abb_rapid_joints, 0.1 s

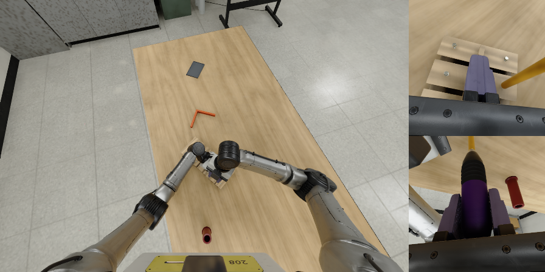R joints 33 28 -66 122 63 -98 114, 287 -50 972, -29 19 -94, -56 -83 0, 31. L joints 14 -2 -33 66 69 -89 77, 330 -84 823, -53 -73 -43, -81 59 0, 0. Torso joints 491. Base. Head 0 69. Camera 216 0 1615, 37 0 -93, 0 -100 0
T_ROB_R: MoveAbsJ [33.0,28.2,-66.0,121.8,62.7,-98.4,113.9], vmax, fine, tool0;
T_ROB_R: g_MoveTo 31.4;
T_ROB_L: MoveAbsJ [13.5,-2.3,-32.8,66.0,69.4,-89.5,77.4], vmax, fine, tool0;
T_ROB_L: g_MoveTo 0.0;
Set_torso [491.1];
Set_base [0.0,0.0,0.0];
Set_head [0.0,68.5];

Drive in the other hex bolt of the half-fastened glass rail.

T_ROB_R: MoveAbsJ [32.6,28.5,-66.0,121.9,62.0,-97.6,113.4], vmax, fine, tool0;
T_ROB_R: g_MoveTo 0.4;
T_ROB_L: MoveAbsJ [13.4,-2.2,-32.8,66.0,69.2,-89.5,77.5], vmax, fine, tool0;
Set_base [-0.1,-0.1,0.0];
